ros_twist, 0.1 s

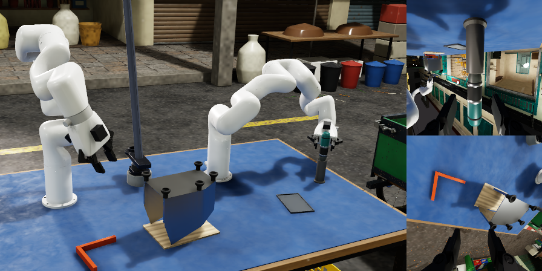R 449 -260 310, 1 42 -91, -50 79 36, 46. L 204 764 144, 74 -65 -18, 65 76 -1, 58. Camera 1767 -600 882, -84 42 -34, 43 90 5

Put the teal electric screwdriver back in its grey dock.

right_twist: {linear: {x: 0.000, y: 0.000, z: 0.000}, angular: {x: 0.00, y: 0.00, z: 0.00}}
right_gripper: {position: 0.046}
left_twist: {linear: {x: -0.013, y: 0.010, z: 0.000}, angular: {x: 0.00, y: 0.00, z: 0.00}}
left_gripper: {position: 0.058}
